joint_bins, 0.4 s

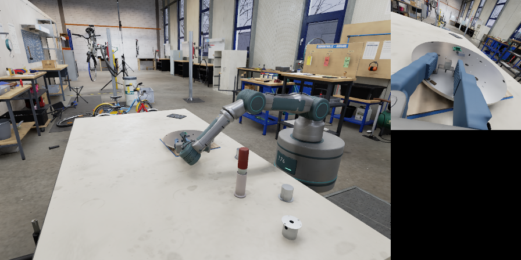R joints 1 75 57 -74 95 -48, 671 -252 57, -27 -95 -14, -96 27 4, 39. Torso joints 87. Base. Camera 1075 826 530, -37 -87 -33, -92 39 1

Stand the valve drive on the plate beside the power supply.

127 128 128 129 129 128 135 128 128 128 128
